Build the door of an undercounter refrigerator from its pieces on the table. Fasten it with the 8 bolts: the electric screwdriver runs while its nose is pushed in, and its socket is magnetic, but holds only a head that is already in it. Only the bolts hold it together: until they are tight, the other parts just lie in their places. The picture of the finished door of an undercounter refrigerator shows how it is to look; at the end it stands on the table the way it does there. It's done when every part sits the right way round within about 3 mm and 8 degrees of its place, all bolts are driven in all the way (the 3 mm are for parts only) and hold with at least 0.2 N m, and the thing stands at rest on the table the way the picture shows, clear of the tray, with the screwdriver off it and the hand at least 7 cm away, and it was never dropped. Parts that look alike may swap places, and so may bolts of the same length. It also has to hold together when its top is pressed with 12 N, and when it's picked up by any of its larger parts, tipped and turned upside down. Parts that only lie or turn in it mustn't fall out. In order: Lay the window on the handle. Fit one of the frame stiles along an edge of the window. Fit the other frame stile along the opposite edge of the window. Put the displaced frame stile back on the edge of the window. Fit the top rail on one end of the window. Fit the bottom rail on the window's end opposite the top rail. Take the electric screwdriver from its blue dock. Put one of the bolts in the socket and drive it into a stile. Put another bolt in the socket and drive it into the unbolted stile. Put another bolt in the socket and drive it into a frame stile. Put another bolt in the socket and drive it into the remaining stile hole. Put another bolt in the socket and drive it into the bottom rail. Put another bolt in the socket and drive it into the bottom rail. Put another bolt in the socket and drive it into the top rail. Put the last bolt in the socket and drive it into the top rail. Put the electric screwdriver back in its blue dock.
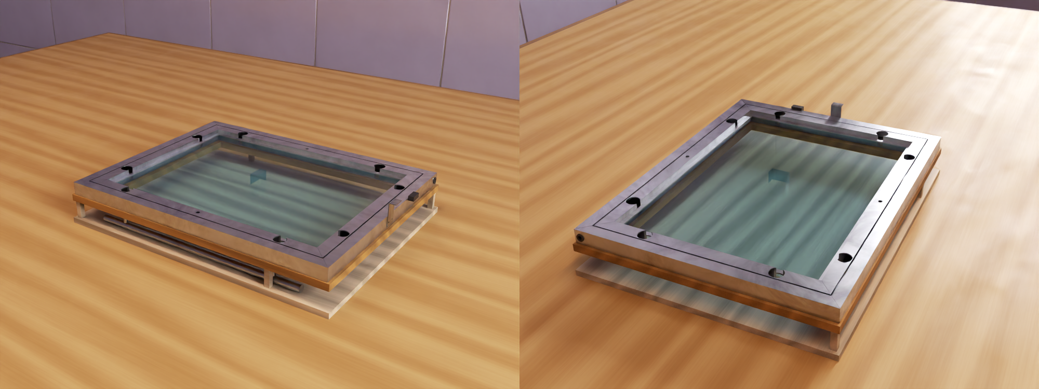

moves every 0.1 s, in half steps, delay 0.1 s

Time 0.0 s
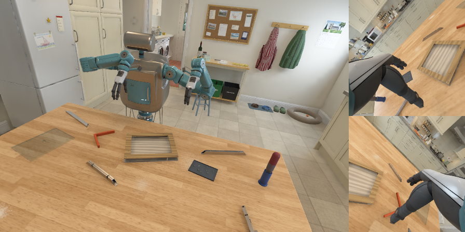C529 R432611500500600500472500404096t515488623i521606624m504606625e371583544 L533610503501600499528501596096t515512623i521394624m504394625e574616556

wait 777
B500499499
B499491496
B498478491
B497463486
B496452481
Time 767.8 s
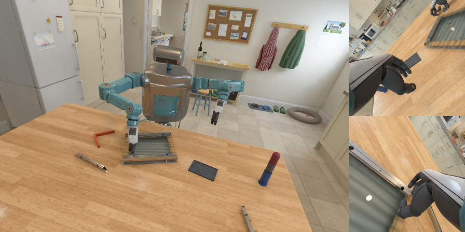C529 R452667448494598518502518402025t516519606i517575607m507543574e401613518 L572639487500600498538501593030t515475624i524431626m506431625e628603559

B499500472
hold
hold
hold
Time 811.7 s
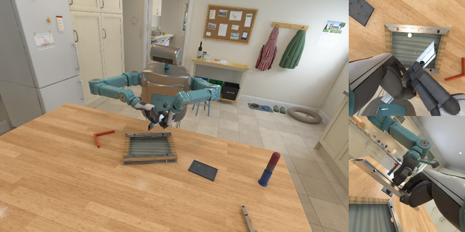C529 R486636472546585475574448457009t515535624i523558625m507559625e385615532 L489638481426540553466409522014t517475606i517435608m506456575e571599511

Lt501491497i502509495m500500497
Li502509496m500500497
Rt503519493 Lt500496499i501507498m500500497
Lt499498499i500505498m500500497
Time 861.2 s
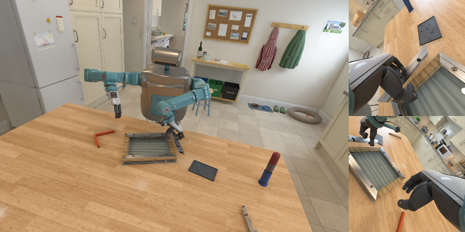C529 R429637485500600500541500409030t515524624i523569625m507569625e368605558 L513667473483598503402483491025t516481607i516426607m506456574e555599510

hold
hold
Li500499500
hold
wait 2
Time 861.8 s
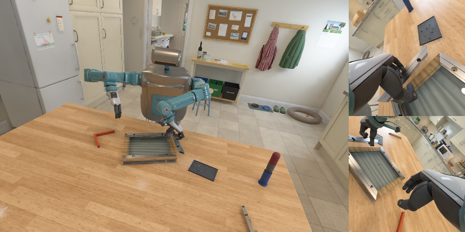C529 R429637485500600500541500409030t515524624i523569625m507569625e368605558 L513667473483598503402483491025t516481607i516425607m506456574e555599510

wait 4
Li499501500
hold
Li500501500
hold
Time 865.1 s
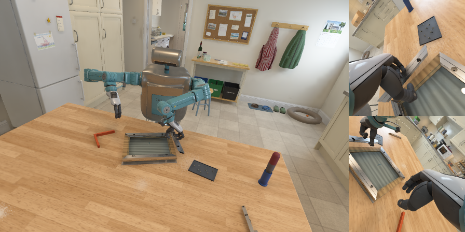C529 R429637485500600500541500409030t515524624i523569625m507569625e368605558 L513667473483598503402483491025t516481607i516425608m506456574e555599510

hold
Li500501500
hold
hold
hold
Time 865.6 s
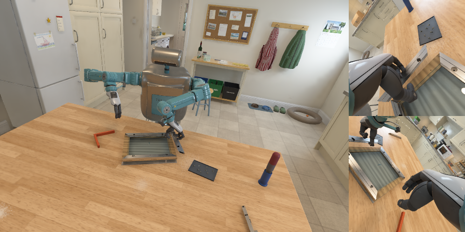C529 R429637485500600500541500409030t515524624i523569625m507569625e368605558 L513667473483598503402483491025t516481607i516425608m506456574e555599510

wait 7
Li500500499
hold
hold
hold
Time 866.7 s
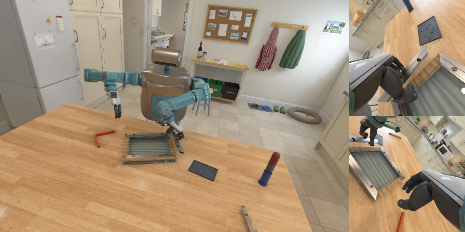C529 R429637485500600500541500409030t515524624i523569625m507569625e368605558 L513667473483598503402483491025t516481607i516426607m506456574e555599510

hold
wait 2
Li499500501
hold
hold
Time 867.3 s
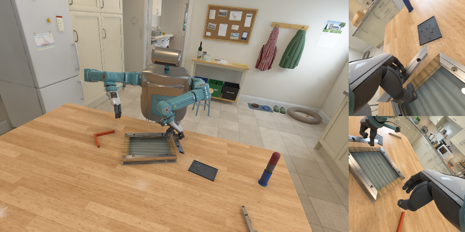C529 R429637485500600500541500409030t515524624i523569625m507569625e368605558 L513667473483598503402483491025t516481607i516425608m506456574e555599510

Li500501500
hold
hold
hold
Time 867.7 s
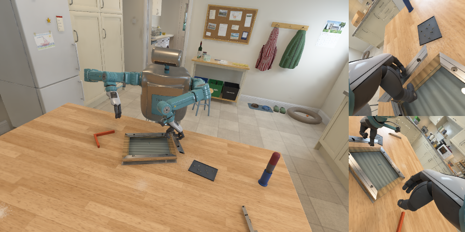C529 R429637485500600500541500409030t515524624i523569625m507569625e368605558 L513667473483598503402483491025t516481607i516426608m506456574e555599510

Li500501499
hold
hold
hold
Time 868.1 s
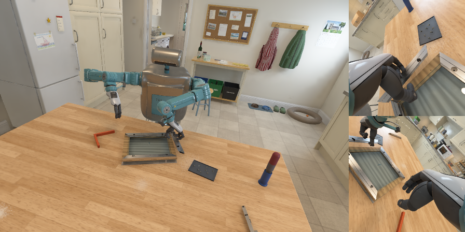C529 R429637485500600500541500409030t515524624i523569625m507569625e368605558 L513667473483598503402483491024t516481607i516426607m506456574e555599510

hold
Li499499500
hold
hold
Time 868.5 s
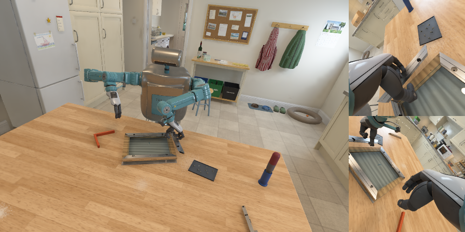C529 R429637485500600500541500409030t515524624i523569625m507569625e368605558 L513667473483598503402483491025t516481607i516426607m506456574e555599510

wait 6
Li500501500
L500500500498502500500
L498500502496504499500e501488504
L498498502494506499500
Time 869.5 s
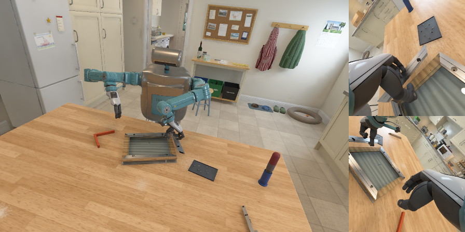C529 R429637485500600500541500409030t515524624i523569625m507569625e368605558 L513667473483599502402483493025t516481607i516426608m506456574e555598510

L496498503494508499500
L498500502494508499500
L498498500494508499500
L498498500494508499500
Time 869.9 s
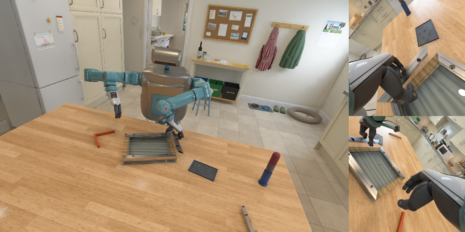C529 R429638485500600500541500409030t515524624i523569625m507569625e368605558 L513667473484599499401484499025t516481607i516426608m506456574e556597510

L496498503494508499500
L496500501491508498500
L498500500493508497500i500499500
L496502501494508499500
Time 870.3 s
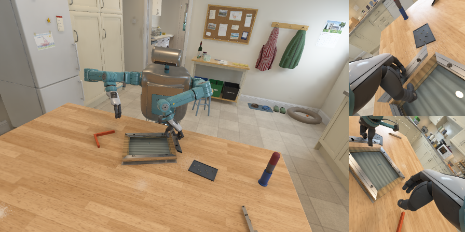C529 R429637485500600500541500409030t515524624i523569625m507569625e368605558 L512667473485599494401485505025t516481607i516426608m506456574e556595511

L494502501496506501500
L492504502496504501500
L489508498
L489508498
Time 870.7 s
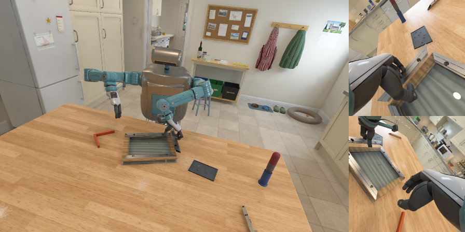C529 R429637485500600500541500409030t515524624i523569625m507569625e368605558 L511668473484598492402485510025t516481607i516425608m506456574e556596510

L493506497i500501500
L496504499
L498502500
hold
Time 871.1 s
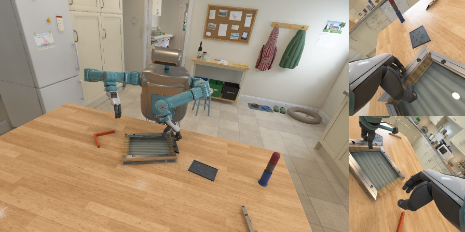C529 R429637485500600500541500409030t515524624i523569625m507569625e368605558 L509669473484598492402485510025t516481607i516426608m506456574e555596510

hold
hold
hold
hold
Li500500499
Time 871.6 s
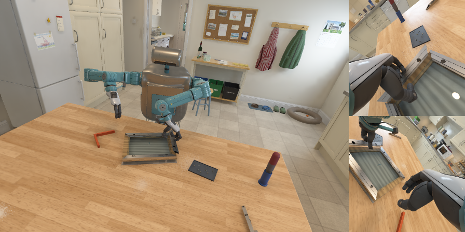C529 R429637485500600500541500409030t515524624i523569625m507569625e368605558 L509669473484598492402485510025t516481607i516426608m506456574e555596510

hold
hold
hold
hold
hold
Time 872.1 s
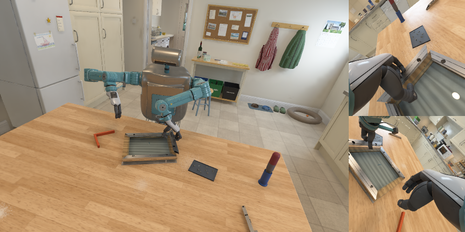C529 R429637485500600500541500409030t515524624i523569625m507569625e368605558 L509669473484598492402485510025t516481607i516426607m506456574e555596510

hold
Li499500501
hold
hold
hold
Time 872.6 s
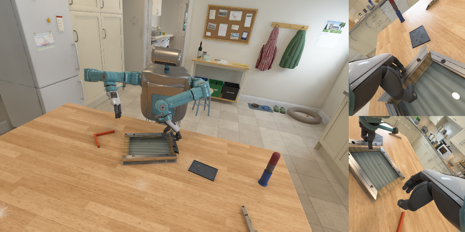C529 R429637485500600500541500409030t515524624i523569625m507569625e368605558 L509669473484598492402485510025t516481607i516425608m506456574e555596510

hold
hold
Li500501499
hold
hold
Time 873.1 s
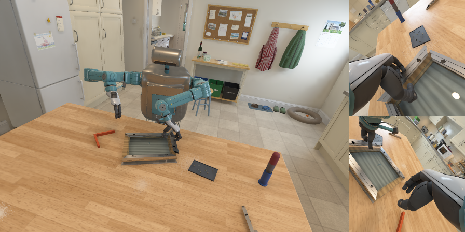C529 R429637485500600500541500409030t515524624i523569625m507569625e368605558 L509669473484598492402485510025t516481607i516426608m506456574e555596510

hold
hold
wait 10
Li499500500
hold
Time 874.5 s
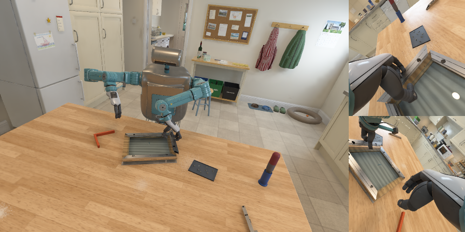C529 R429637485500600500541500409030t515524624i523569625m507569625e368605558 L509669473484598492402485510025t516481607i516426607m506456574e555596510

hold
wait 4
Li499499500
hold
L500500500500500498500
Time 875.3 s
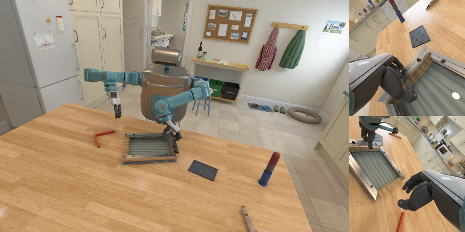C529 R429637485500600500541500409030t515524624i523569625m507569625e368605558 L509669473484598492402485510025t516481607i516425608m506456574e555596510

L500504500
L498510500500500498500i500501500
L498518500499500496500
L496522501
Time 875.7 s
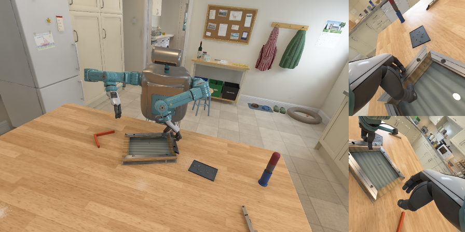C529 R429637485500600500541500409030t515524624i523569625m507569625e368605558 L509670473486599492401486510025t516481607i516425608m506456574e553598510

L496520501500500498500
L498516500
L498510498
L493504497
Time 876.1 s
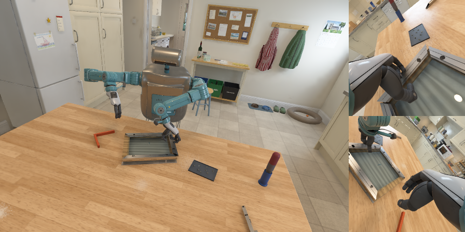C529 R429637485500600500541500409030t515524624i523569625m507569625e368605558 L509674473487599491401488510025t516481607i516425608m506456574e552600510

L492500500499500504500
L494500499499500506500
L498498500498500509500i500501499
L498498500498500513500
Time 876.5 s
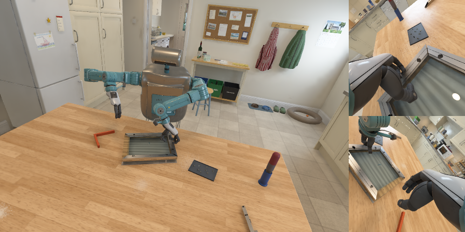C529 R429637485500600500541500409030t515524624i523569625m507569625e368605558 L507675472484598491402485510025t516481607i516425608m506456574e553600510

L500500500499500515500
L502502500498500513500
L502502500500500508500
L500504500499500504500
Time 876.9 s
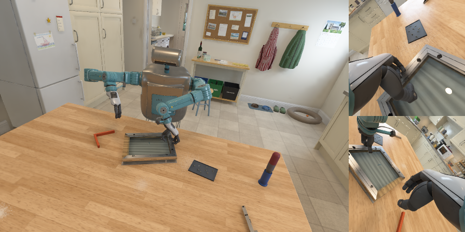C529 R429637485500600500541500409030t515524624i523569625m507569625e368605558 L507675472475596490403476510025t516481607i516426607m506456574e558600510

L502504500
L502504500
hold
Li499499501
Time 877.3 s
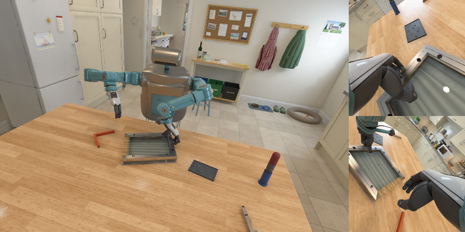C529 R429637485500600500541500409030t515524624i523569625m507569625e368605558 L507675472474596489404475510024t516481607i517427607m506456574e558600510

hold
hold
Li499498501
hold
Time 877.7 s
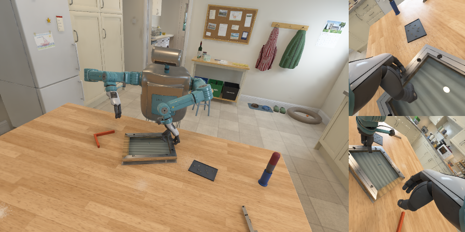C529 R429637485500600500541500409030t515524624i523569625m507569625e368605558 L507675472474596489404475510025t516481607i516426608m506456574e558600510

hold
Li499497502
hold
hold
hold
hold
Li499497501
hold
hold
hold
hold
hold
hold
hold
Li499497500
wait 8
Li499499502
hold
hold
Li500499501
